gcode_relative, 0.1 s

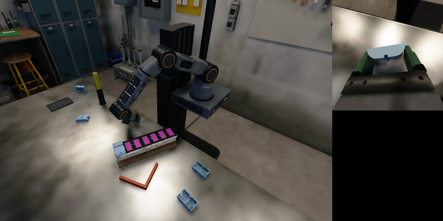R -166 -402 804, -26 56 -78, 91 43 0, 75. Base. Camera 484 -862 1476, -50 60 -62, 76 65 2

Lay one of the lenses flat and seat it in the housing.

G91 G1 X1.1 Y-0.8 Z1.0 A-2.3 B-0.9 C3.3 S60.0
